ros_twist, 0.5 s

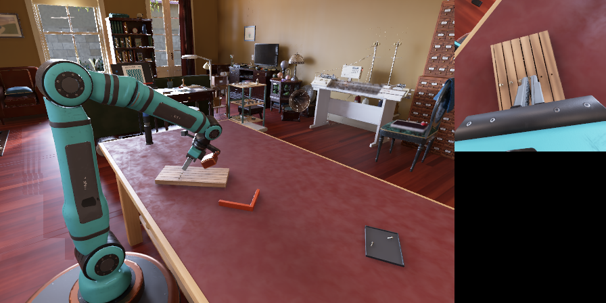R 488 -105 52, -15 51 -84, 96 28 0, 6. Base. Camera -438 -710 578, 85 36 -38, 39 -92 0

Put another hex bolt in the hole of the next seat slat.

twist: {linear: {x: 0.001, y: 0.000, z: -0.006}, angular: {x: 0.00, y: 0.00, z: 0.00}}
gripper: {position: 0.004}
cmd_vel: {linear: {x: 0.000, y: 0.000}, angular: {z: 0.000}}
